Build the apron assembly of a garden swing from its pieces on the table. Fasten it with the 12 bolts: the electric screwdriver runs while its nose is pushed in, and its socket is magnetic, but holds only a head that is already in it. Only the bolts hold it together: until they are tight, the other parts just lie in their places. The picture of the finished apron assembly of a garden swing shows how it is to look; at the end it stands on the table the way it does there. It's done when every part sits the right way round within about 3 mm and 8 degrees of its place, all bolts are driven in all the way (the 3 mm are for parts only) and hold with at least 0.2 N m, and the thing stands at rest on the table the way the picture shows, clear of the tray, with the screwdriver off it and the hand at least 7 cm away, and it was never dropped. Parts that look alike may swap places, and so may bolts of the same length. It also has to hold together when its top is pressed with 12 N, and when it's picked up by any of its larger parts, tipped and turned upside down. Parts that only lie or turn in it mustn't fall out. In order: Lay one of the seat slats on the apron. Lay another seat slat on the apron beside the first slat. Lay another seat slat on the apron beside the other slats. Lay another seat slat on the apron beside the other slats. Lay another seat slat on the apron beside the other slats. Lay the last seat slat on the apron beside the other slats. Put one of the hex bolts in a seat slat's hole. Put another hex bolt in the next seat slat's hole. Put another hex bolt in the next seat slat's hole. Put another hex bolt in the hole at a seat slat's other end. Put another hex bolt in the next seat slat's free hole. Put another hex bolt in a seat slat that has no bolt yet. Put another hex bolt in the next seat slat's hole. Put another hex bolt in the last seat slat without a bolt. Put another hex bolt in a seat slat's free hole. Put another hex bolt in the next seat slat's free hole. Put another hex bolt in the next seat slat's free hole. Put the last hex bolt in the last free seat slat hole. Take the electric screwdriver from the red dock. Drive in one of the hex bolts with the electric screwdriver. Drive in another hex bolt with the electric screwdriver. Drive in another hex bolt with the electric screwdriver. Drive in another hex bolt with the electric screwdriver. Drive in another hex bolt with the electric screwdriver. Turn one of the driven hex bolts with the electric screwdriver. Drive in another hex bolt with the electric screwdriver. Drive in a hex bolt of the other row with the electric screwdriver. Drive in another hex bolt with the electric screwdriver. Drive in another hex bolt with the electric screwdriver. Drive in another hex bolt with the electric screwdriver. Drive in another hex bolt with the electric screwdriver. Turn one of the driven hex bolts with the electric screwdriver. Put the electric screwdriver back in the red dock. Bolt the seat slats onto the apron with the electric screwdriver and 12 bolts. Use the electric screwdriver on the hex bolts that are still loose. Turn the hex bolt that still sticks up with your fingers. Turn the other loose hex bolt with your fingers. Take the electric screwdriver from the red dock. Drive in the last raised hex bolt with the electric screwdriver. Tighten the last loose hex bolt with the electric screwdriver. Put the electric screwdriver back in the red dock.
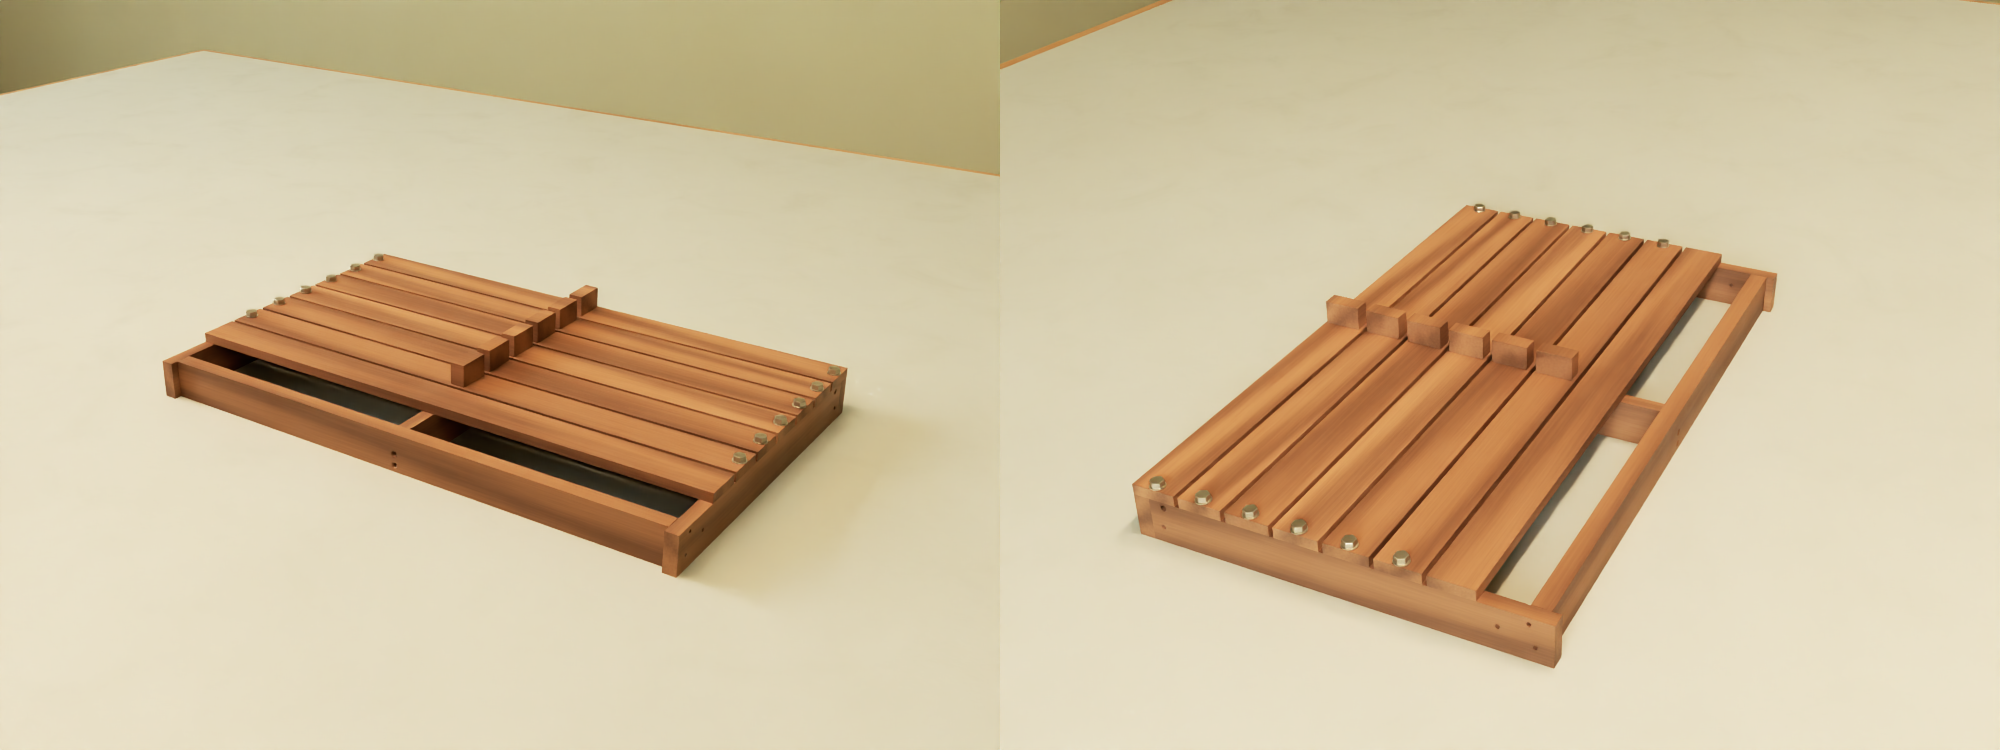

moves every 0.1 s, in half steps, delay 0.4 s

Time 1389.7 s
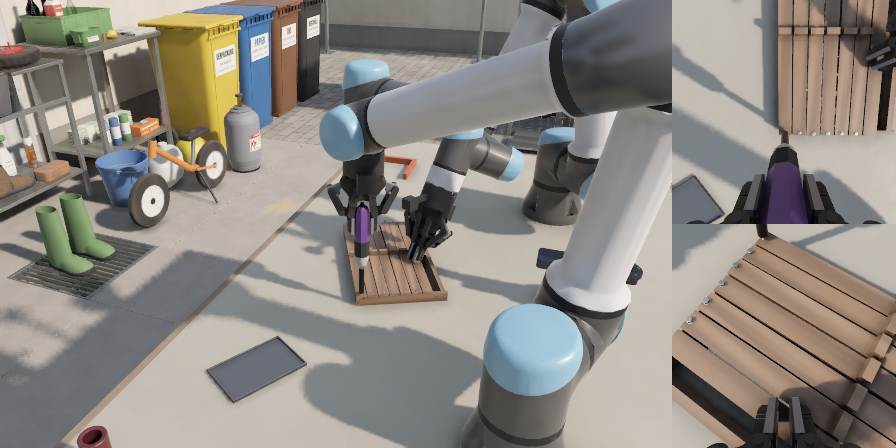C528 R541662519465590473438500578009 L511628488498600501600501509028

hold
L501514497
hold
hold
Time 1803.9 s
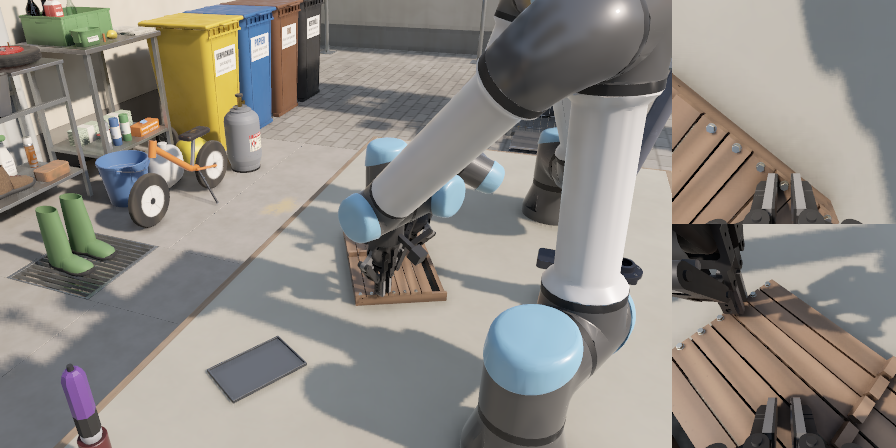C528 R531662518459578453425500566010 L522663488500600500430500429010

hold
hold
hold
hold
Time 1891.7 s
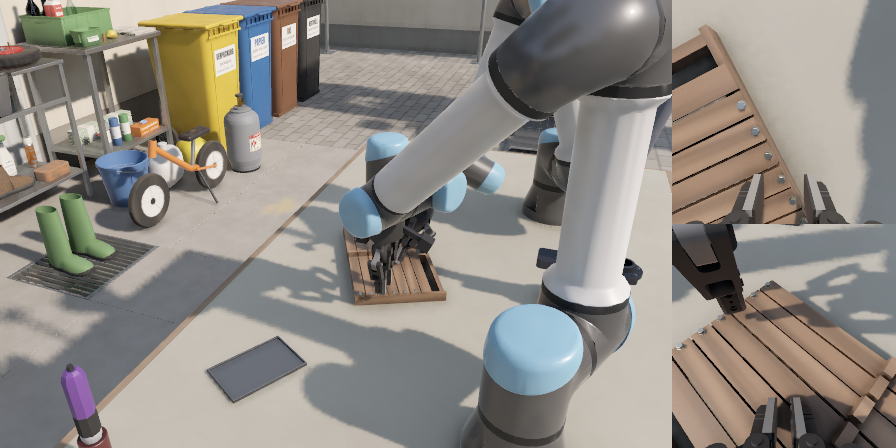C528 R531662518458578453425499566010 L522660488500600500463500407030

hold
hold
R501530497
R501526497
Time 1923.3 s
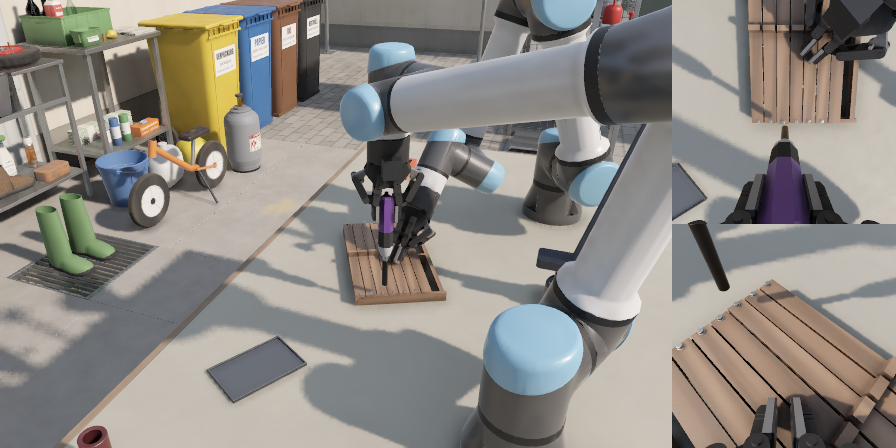C528 R531662518459578453425500566010 L522621486500600500600500508027

hold
hold
hold
hold
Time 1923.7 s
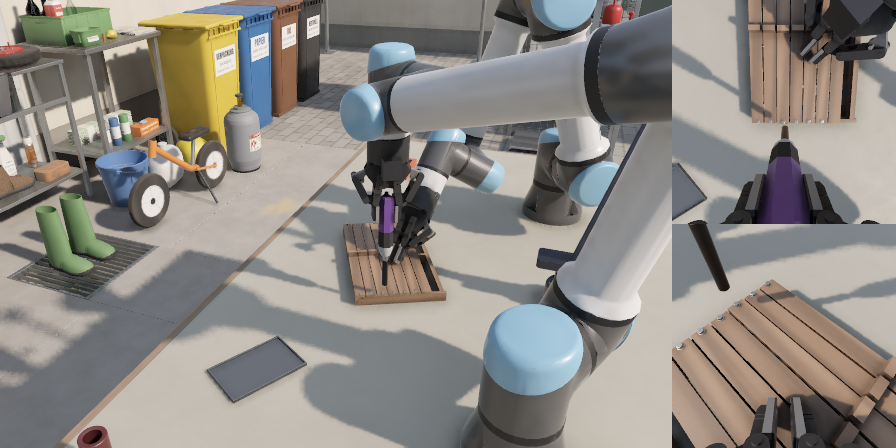C528 R531662518459578453425500566010 L522621486500600500600500508027

hold
hold
hold
hold
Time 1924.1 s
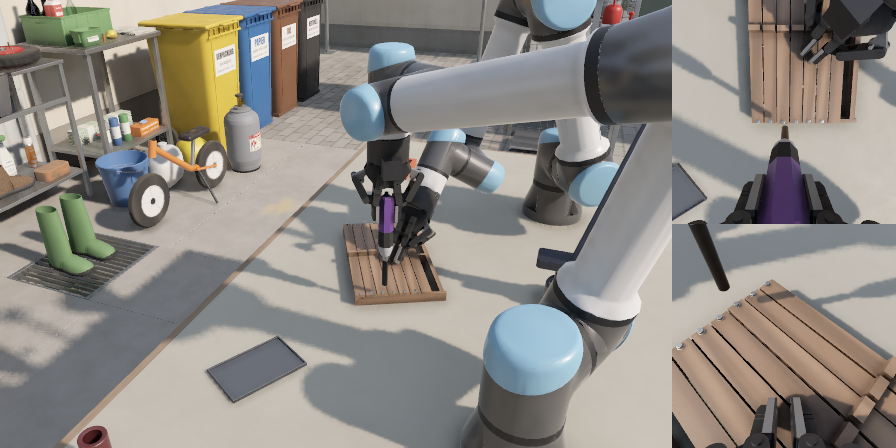C528 R531662518459578453425500566010 L522621486500600500600500508027

hold
hold
hold
hold
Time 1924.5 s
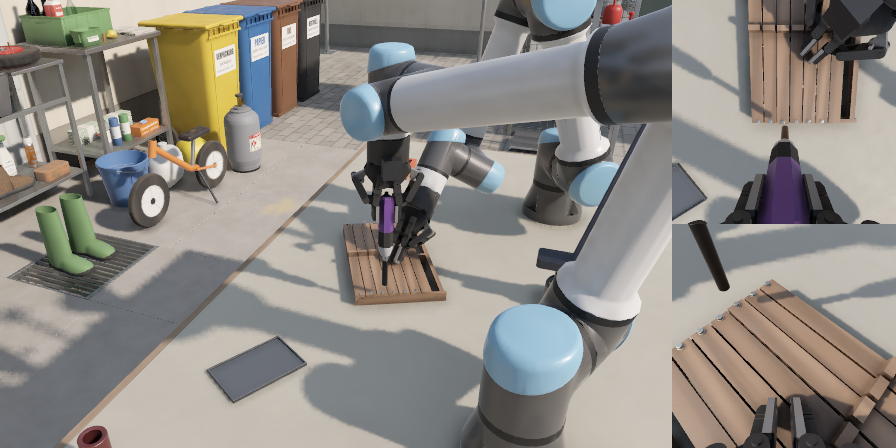C528 R531662518459578453425500566010 L522621486500600500600500508027

hold
hold
hold
hold
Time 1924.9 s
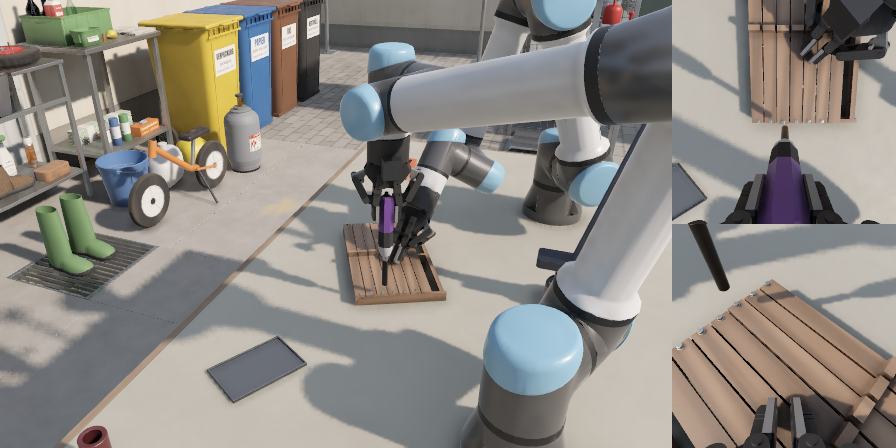C528 R531662518459578453425500566010 L522621486500600500600500508027

hold
hold
hold
hold
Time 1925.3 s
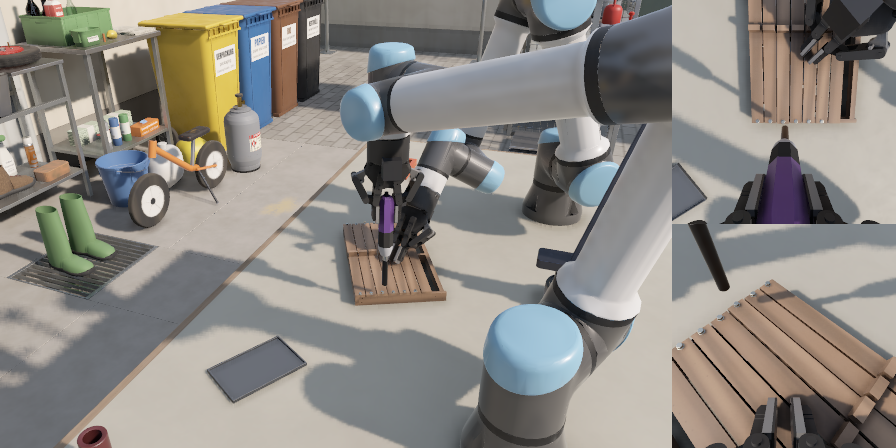C528 R531662518459578453425500566010 L522621486500600500600500508027

hold
hold
hold
hold
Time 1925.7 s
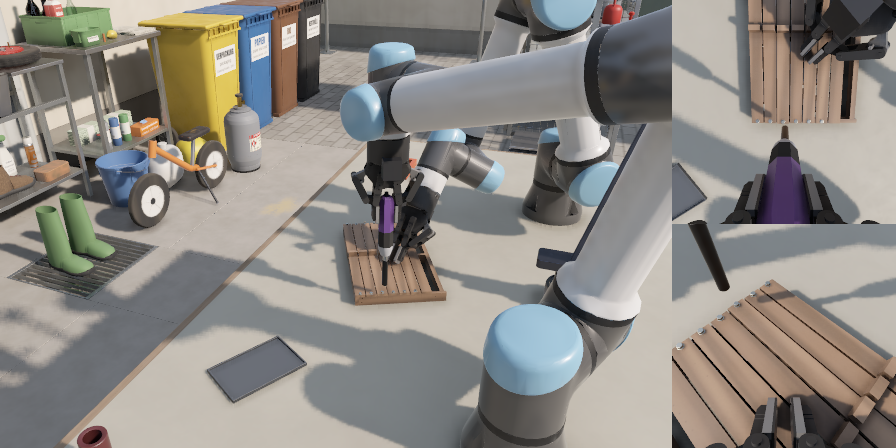C528 R531662518459578453425500566010 L522621486500600500600500508027

hold
hold
hold
hold
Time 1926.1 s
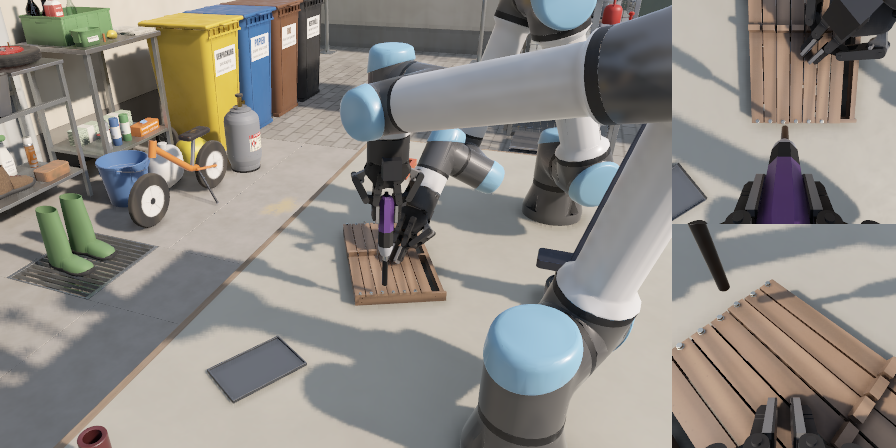C528 R531662518459578453425500566010 L522621486500600500600500508027

hold
hold
hold
hold
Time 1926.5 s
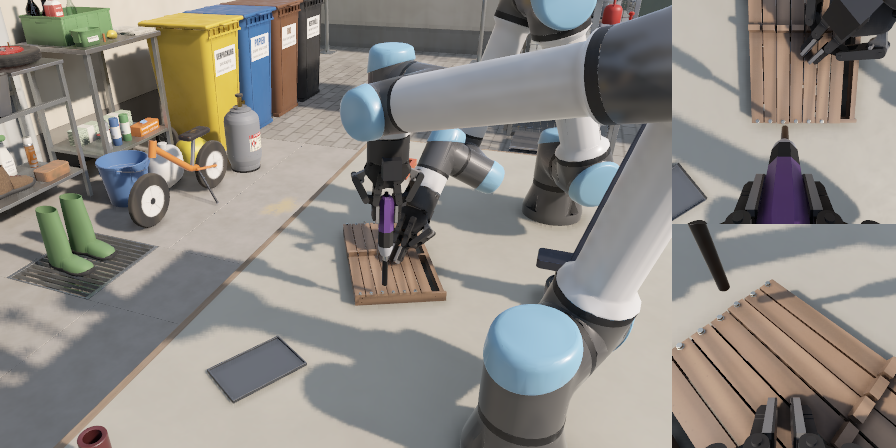C528 R531662518459578453425500566010 L522621486500600500600500508027

hold
hold
hold
hold
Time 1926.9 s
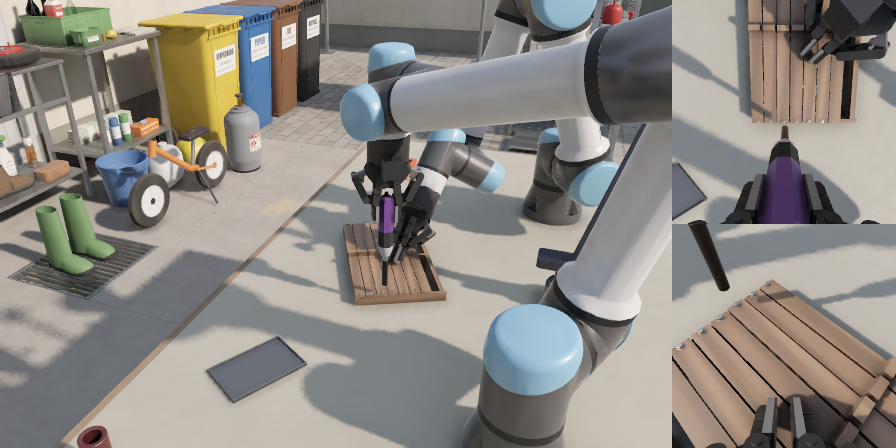C528 R531662518459578453425500566010 L522621486500600500600500508027

hold
hold
hold
hold
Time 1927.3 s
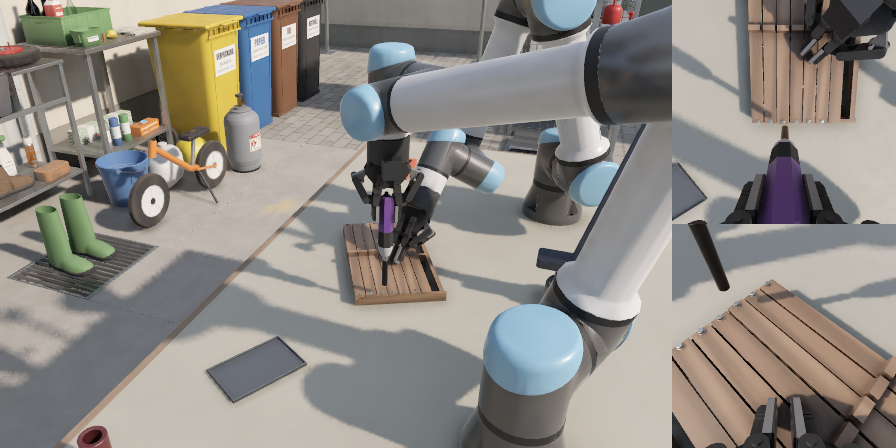C528 R531662518459578453425500566010 L522621486500600500600500508027

hold
hold
hold
hold
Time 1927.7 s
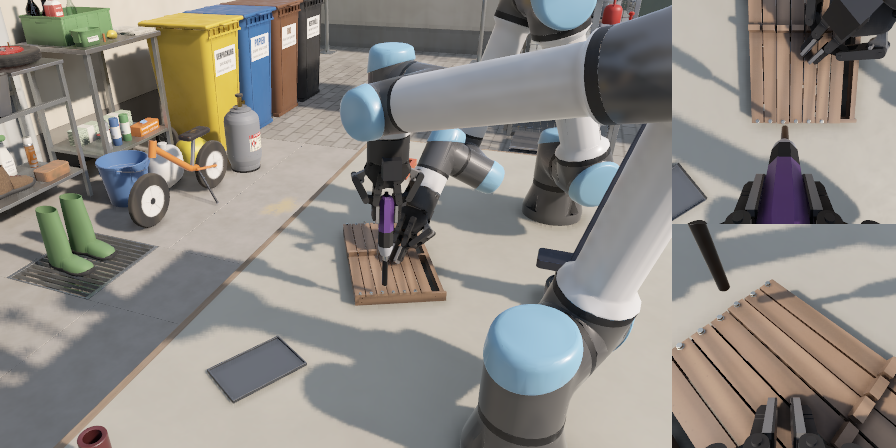C528 R531662518459578453425500566010 L522621486500600500600500508027

hold
hold
hold
hold
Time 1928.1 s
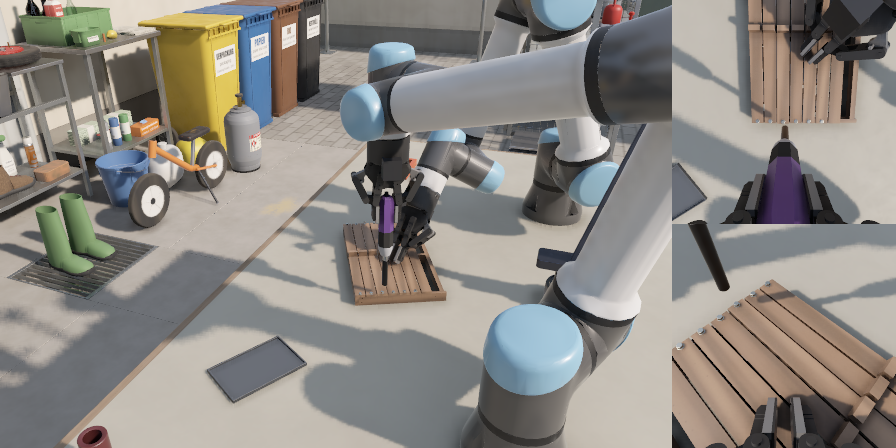C528 R531662518459578453425500566010 L522621486500600500600500508027

hold
hold
hold
hold
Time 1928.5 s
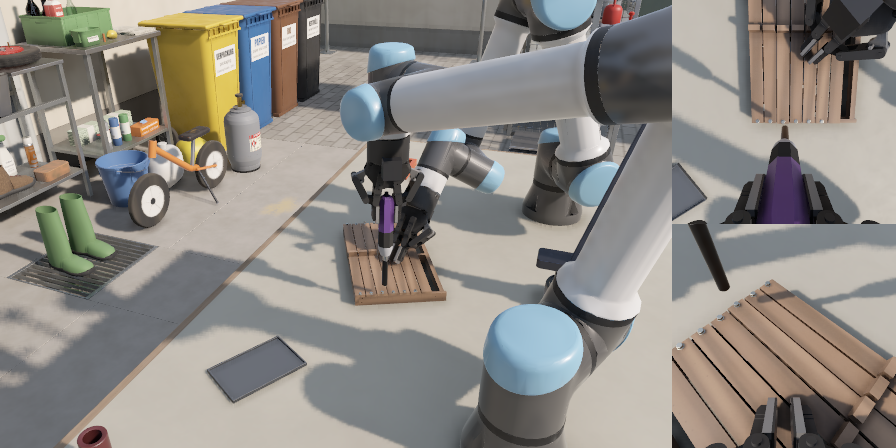C528 R531662518459578453425500566010 L522621486500600500600500508027

hold
hold
hold
hold
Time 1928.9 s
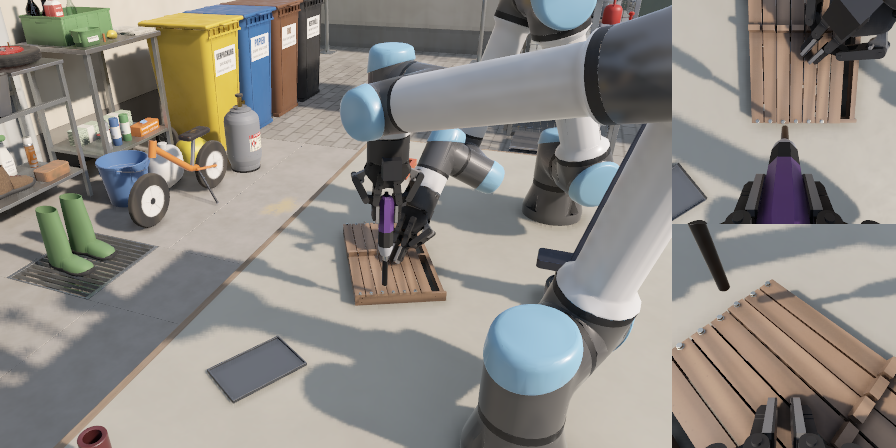C528 R531662518459578453425500566010 L522621486500600500600500508027

hold
hold
hold
hold
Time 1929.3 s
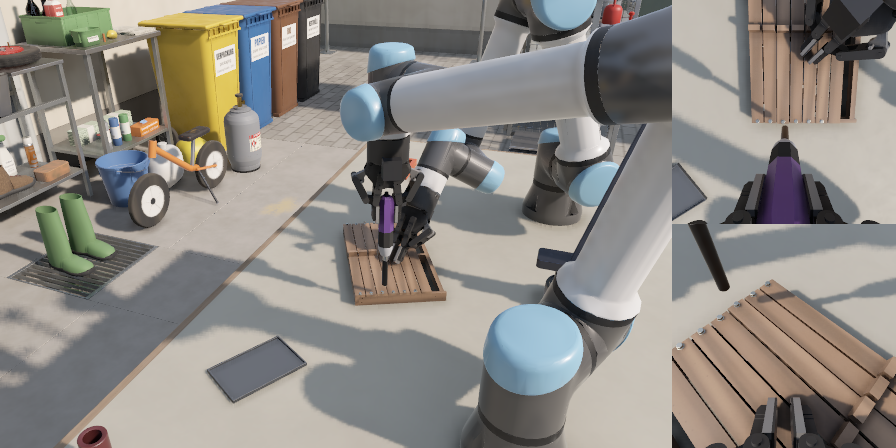C528 R531662518459578453425500566010 L522621486500600500600500508027

hold
hold
hold
hold
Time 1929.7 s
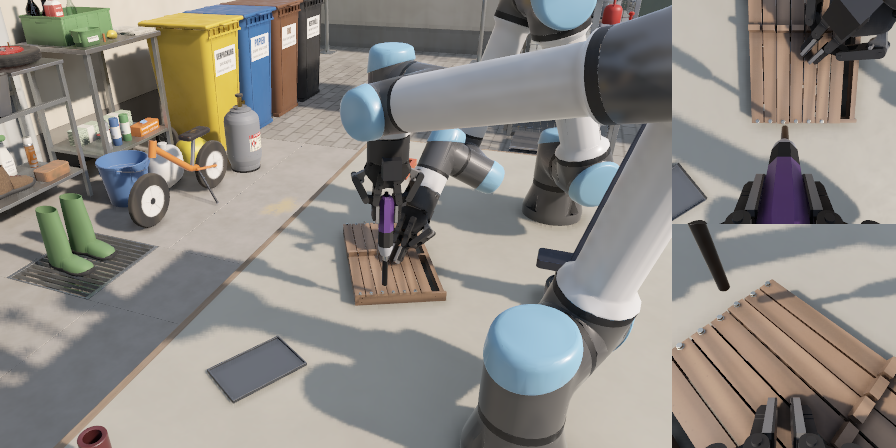C528 R531662518459578453425500566010 L522621486500600500600500508027

hold
hold
hold
hold
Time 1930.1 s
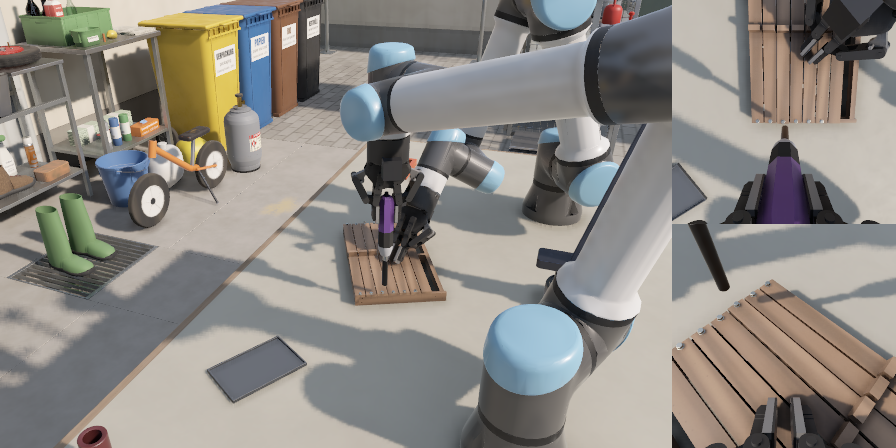C528 R531662518459578453425500566010 L522621486500600500600500508027

hold
hold
hold
hold
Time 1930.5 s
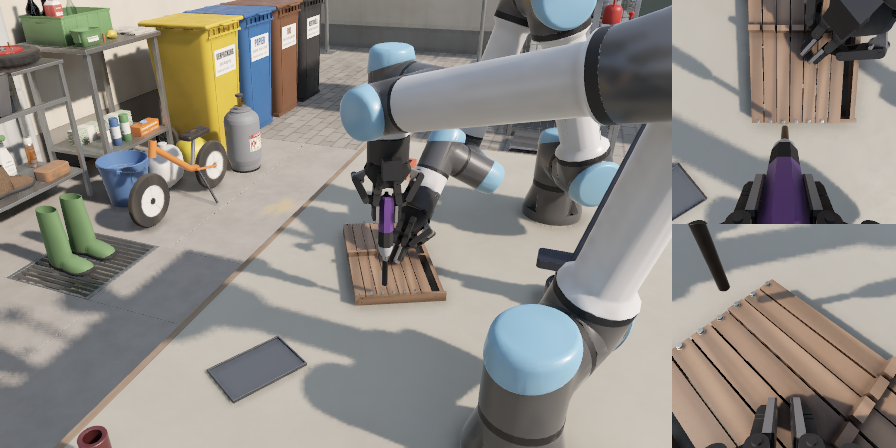C528 R531662518459578453425500566010 L522621486500600500600500508027

hold
hold
hold
hold
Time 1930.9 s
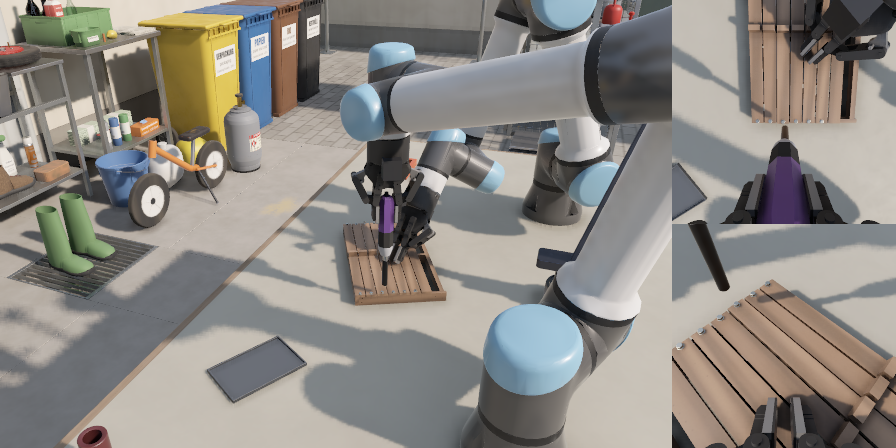C528 R531662518459578453425500566010 L522621486500600500600500508027

hold
hold
hold
hold
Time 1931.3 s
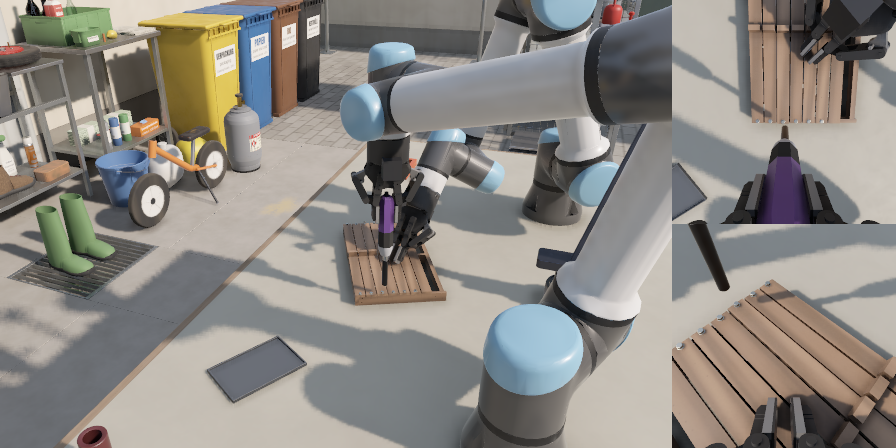C528 R531662518459578453425500566010 L522621486500600500600500508027

hold
hold
hold
hold
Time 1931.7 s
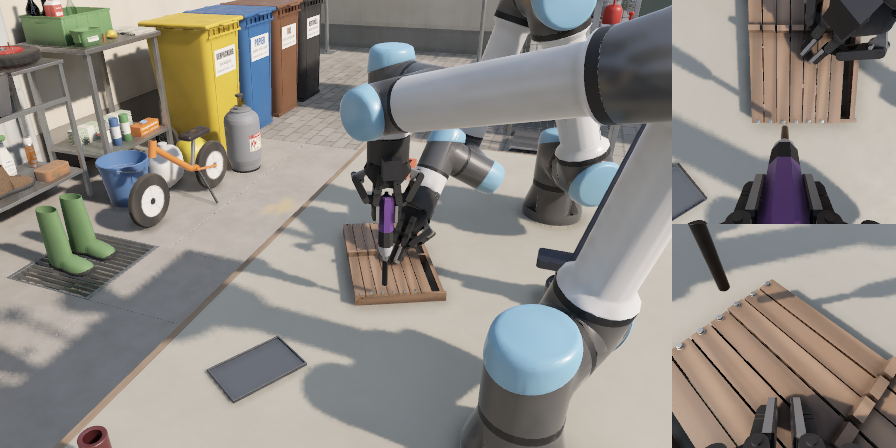C528 R531662518459578453425500566010 L522621486500600500600500508027

hold
hold
L497504504
L497512506
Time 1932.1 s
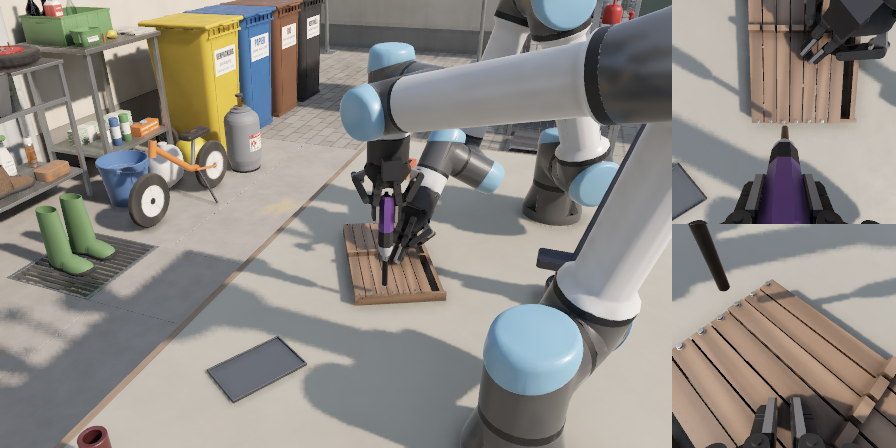C528 R531662518459578453425500566010 L522621486500600500600500508027

L497516506
L496514505
L497510504
L498506501
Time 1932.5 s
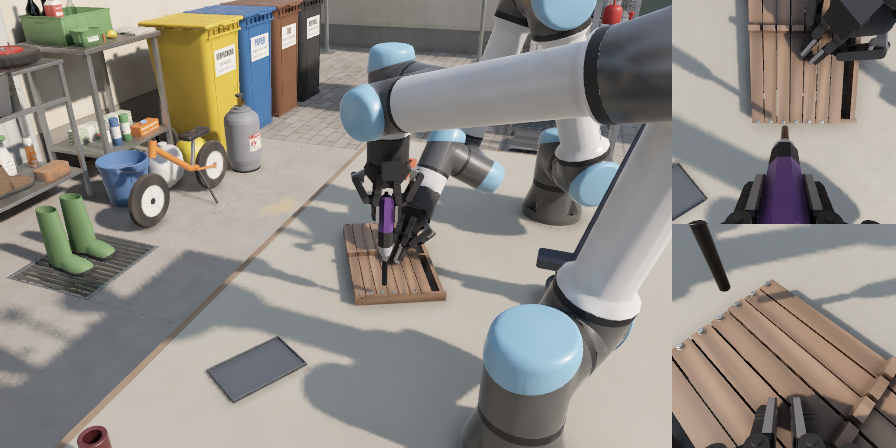C528 R530662518459578453425500566010 L522622486500600500600500508027

L500504500
hold
hold
hold
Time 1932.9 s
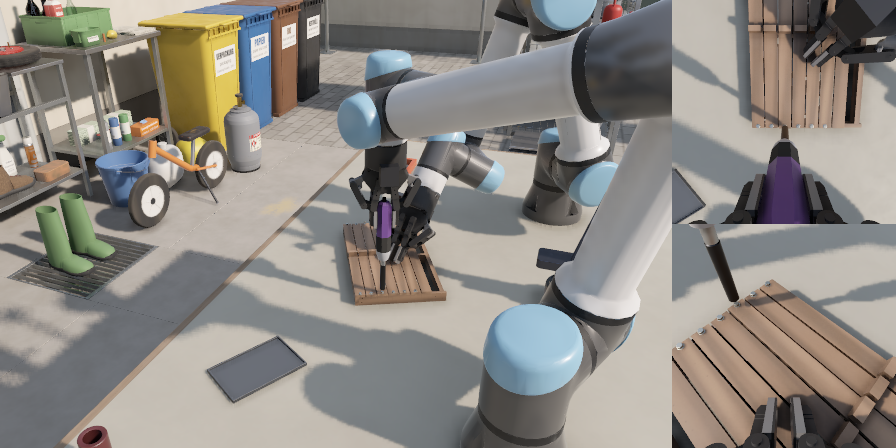C528 R530662518459578454425500566010 L521625487500600500600500508027

hold
hold
L500498500
hold
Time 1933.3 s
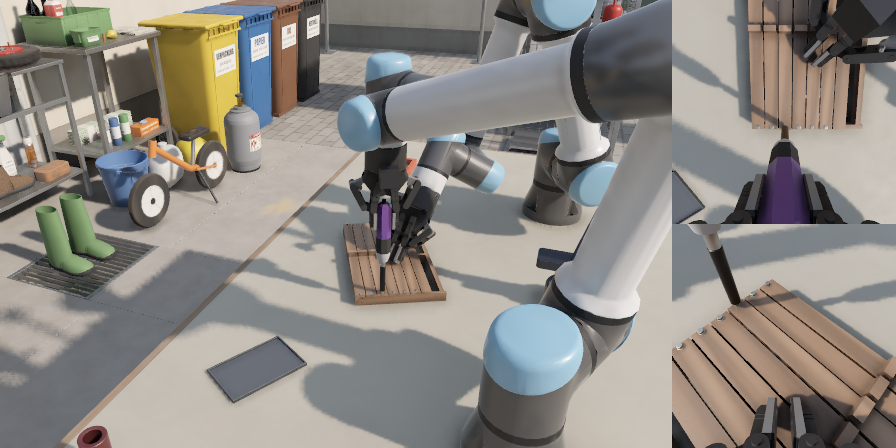C528 R530662518459578454425500566010 L521625487500600500600500508027

hold
hold
hold
hold
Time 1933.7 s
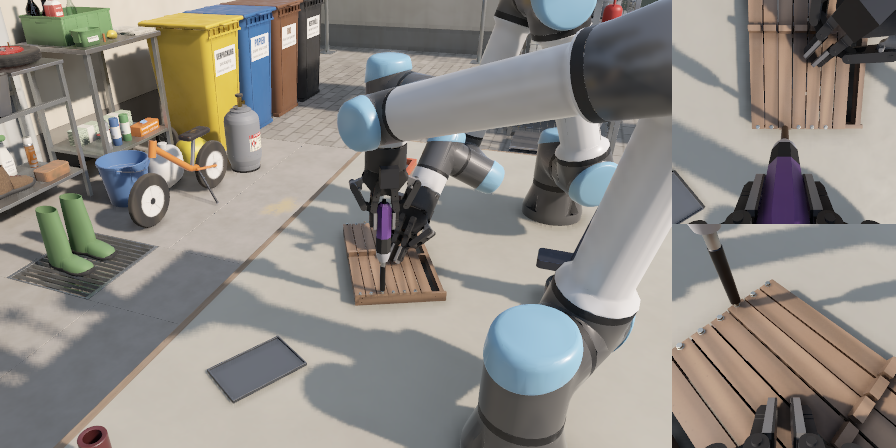C528 R530662518459578454425500566010 L521625487500600500600500508027

hold
hold
hold
hold
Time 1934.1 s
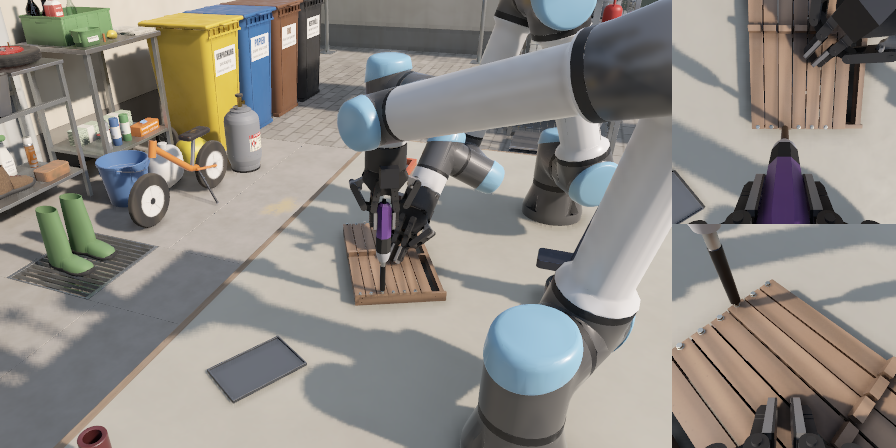C528 R530662518459578454425500566010 L521625487500600500600500508027

hold
hold
hold
hold
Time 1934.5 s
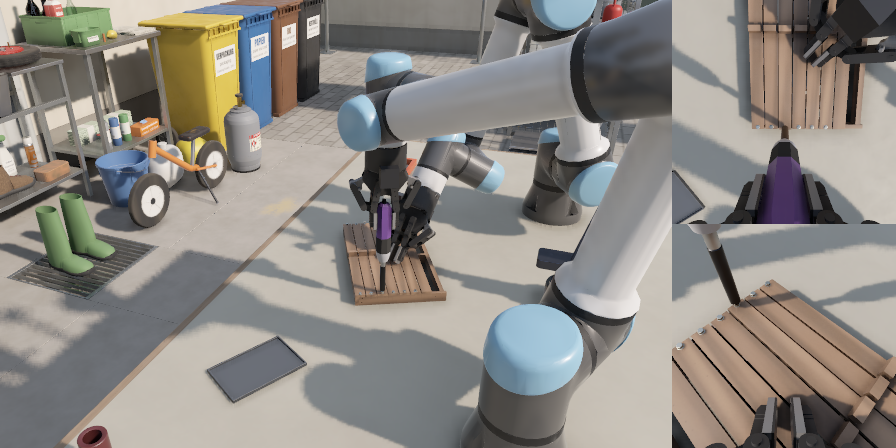C528 R530662518459578454425500566010 L521625487500600500600500508027

hold
hold
hold
hold
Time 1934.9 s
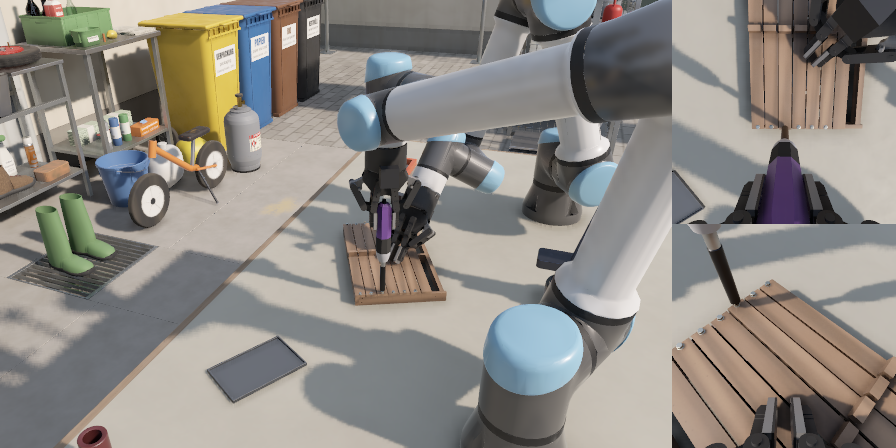C528 R530662518459578454425500566010 L521625487500600500600500508027

hold
hold
hold
hold
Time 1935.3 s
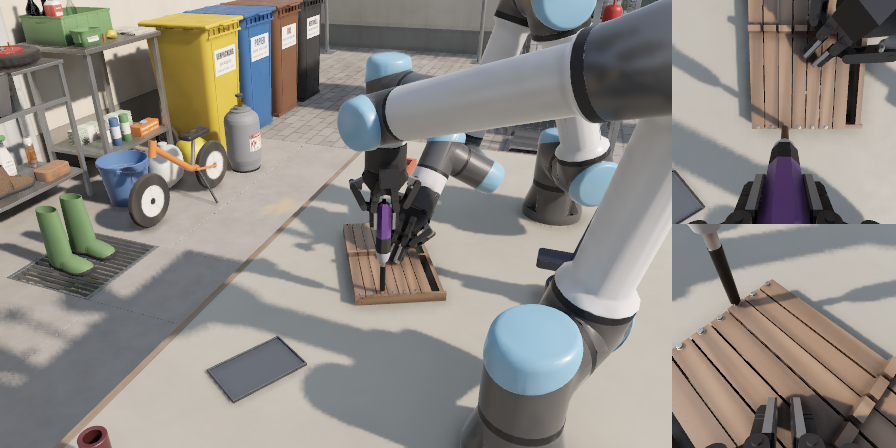C528 R530662518459578454425500566010 L521625487500600500600500508027

hold
hold
hold
L500500500
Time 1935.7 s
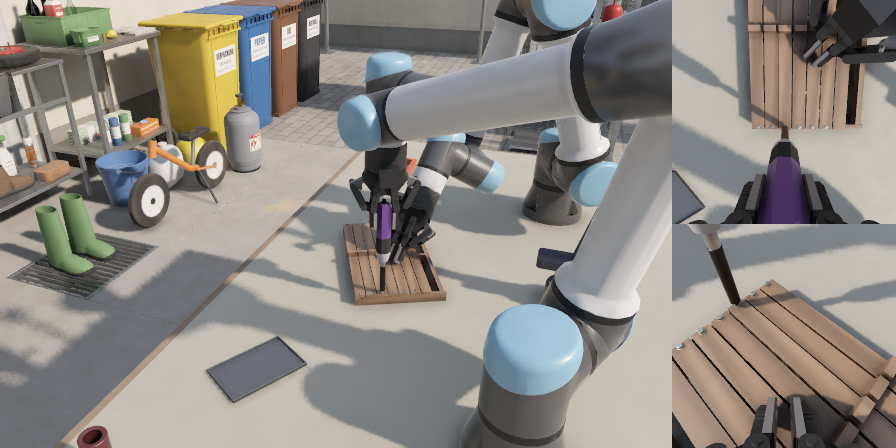C528 R530662518459578454425500566010 L521625487500600500600500508027

L500504500
L500506500
L500506500
L500506500
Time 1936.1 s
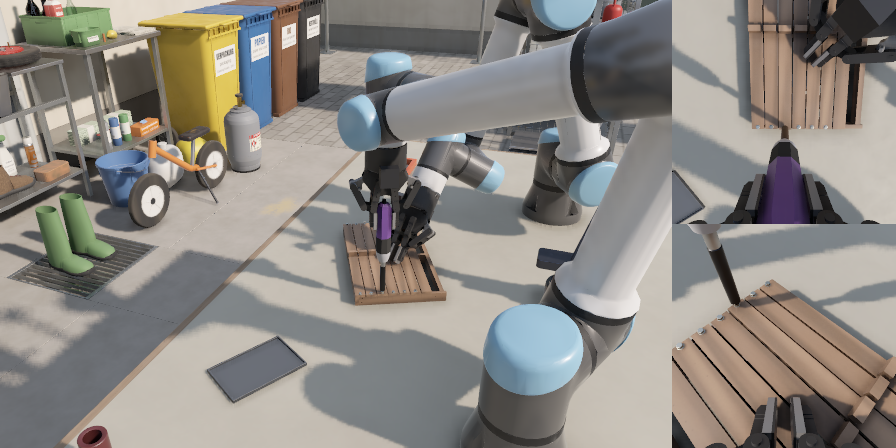C528 R530662518459578454425500566010 L521625487500600500600500508027

hold
hold
L500502500
hold
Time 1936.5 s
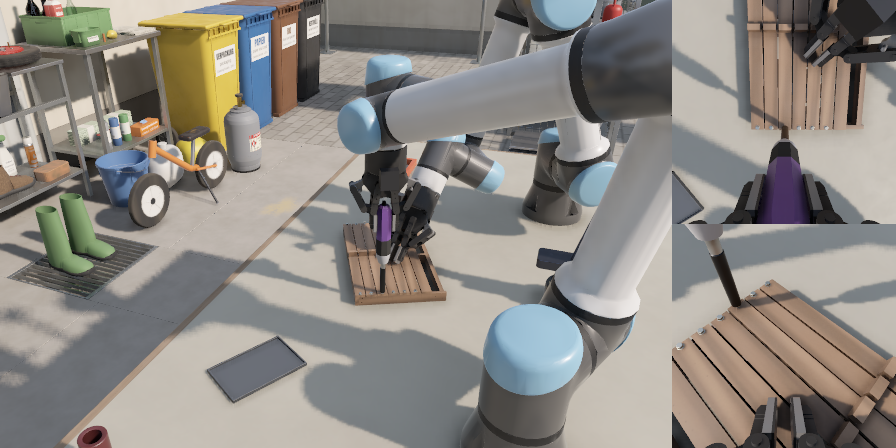C528 R530662518459578454425500566010 L521626487500600500600500508027

L500502500
hold
hold
hold
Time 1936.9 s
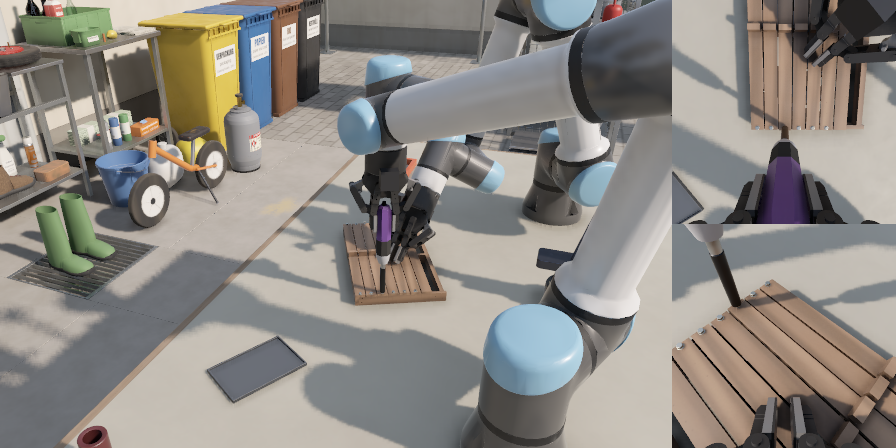C528 R530662518459578454425500566010 L521626487500600500600500508027

hold
hold
hold
hold
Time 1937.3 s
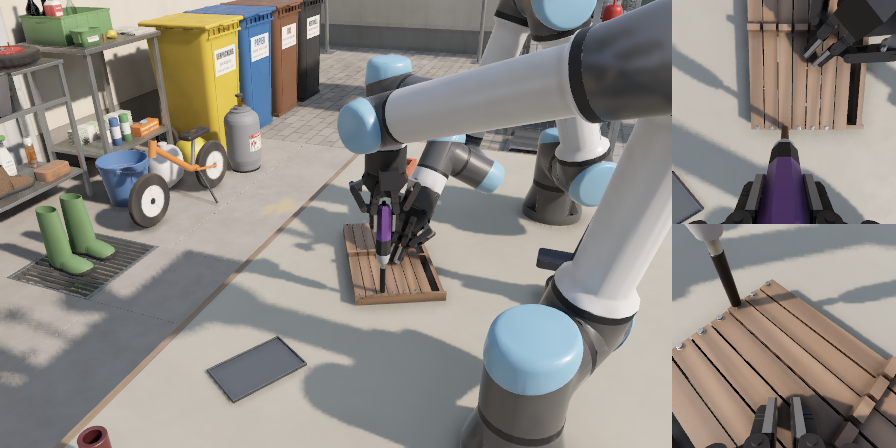C528 R530662518459578454425500566010 L521626487500600500600500508027

hold
hold
hold
hold
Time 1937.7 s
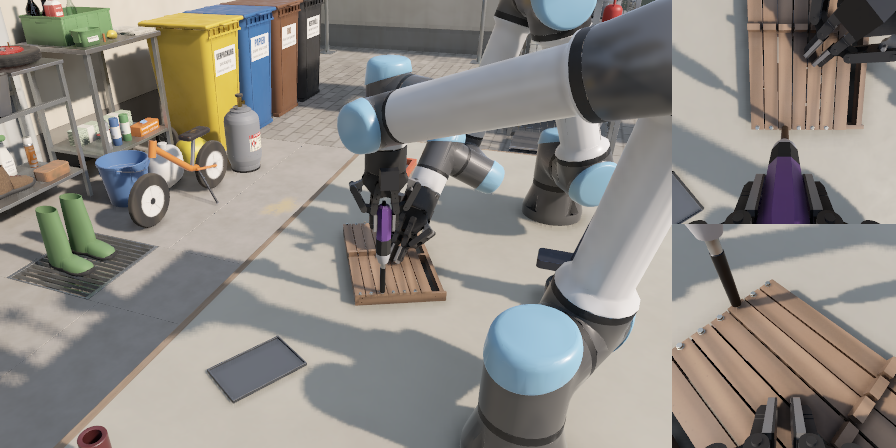C528 R530662518459578454425500566010 L521626487500600500600500508027

hold
hold
hold
hold
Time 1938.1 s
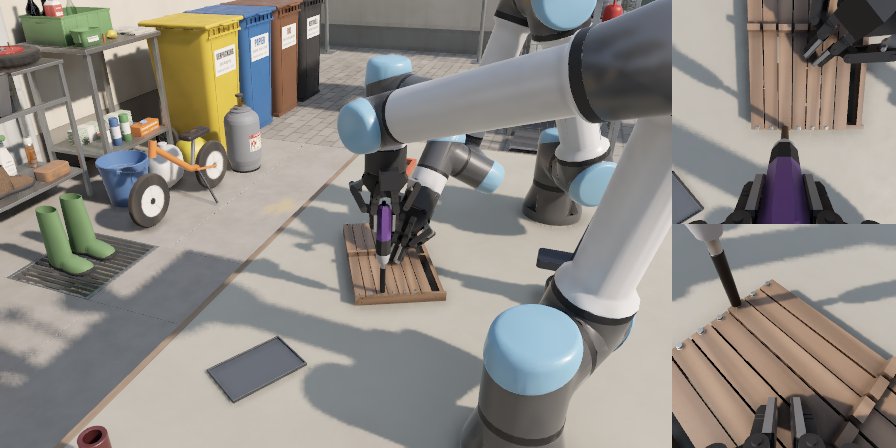C528 R530662518459578454425500566010 L521626487500600500600500508027

hold
hold
hold
hold
